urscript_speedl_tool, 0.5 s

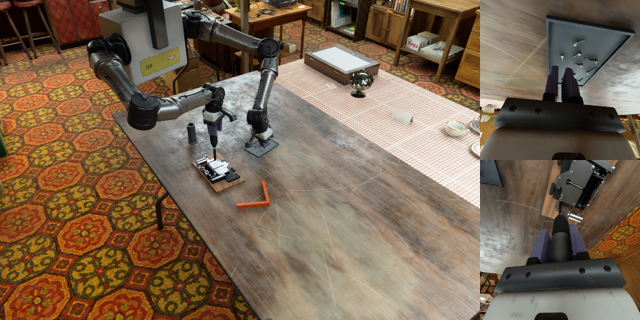R -126 893 1354, -1 100 -1, -44 -1 -90, 33. L 93 1044 1460, 22 96 19, -67 0 75, 10. Base. Camera 1083, -1 62 79, 100 2 0

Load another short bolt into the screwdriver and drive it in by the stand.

speedl(in_tool([-0.008, 0.006, 0.001, 0.00, 0.00, 0.00]), a=5) # right
rq_move(255) # right
speedl(in_tool([0.000, 0.000, 0.000, 0.00, 0.00, 0.00]), a=5) # left
rq_move(227) # left
set_base([0.000, 0.000, 0.000])
